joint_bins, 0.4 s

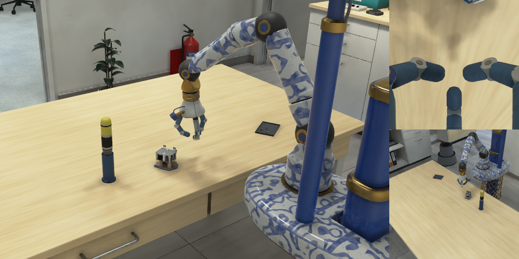R joints 1 31 21 102 -18 53 49, 501 104 90, -3 -8 -100, 94 -34 0, 24, tips 0 -20 133, 17 10 133, -17 10 133. Torso joints 455. Base. Camera -750 1091 884, 71 -56 -43, -61 -79 3

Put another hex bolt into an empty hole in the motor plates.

171 123 128 137 130 118 61 0 128 138 122 114 120 118 142 120 118 128 128 128 128
